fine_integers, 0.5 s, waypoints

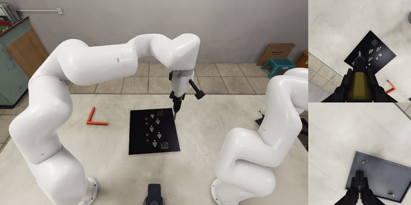R 460 -698 30, 8 -11 -99, -79 -62 0, 2. L 389 -112 307, 0 -1 -100, -71 71 -1, 33. Camera -82 0 806, 66 0 -75, 0 -100 0
45957,-69803,2993,27626,-13475,1881,193,38908,-11185,30748,12048,-29009,150,3290

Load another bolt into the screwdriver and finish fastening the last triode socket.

45827,-68859,9185,28022,-14047,888,0,38994,-11027,31730,12050,-29011,153,13
